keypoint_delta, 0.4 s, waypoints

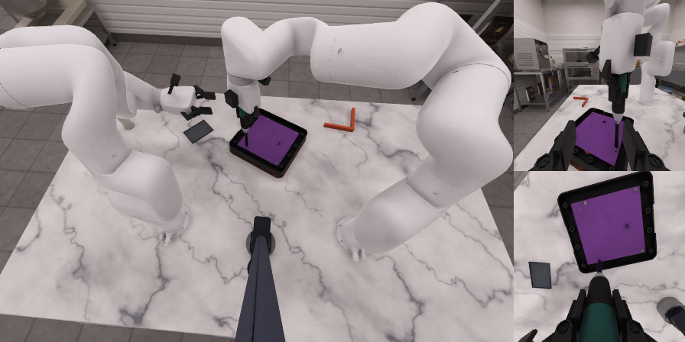R -40 545 477, 0 100 1, 71 0 -71, 33. L -171 558 538, 100 0 -8, -8 0 -100, 60. Camera 787, 0 90 44, 100 0 0

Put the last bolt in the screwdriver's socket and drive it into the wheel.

R500501503521501474473501521 L500500500
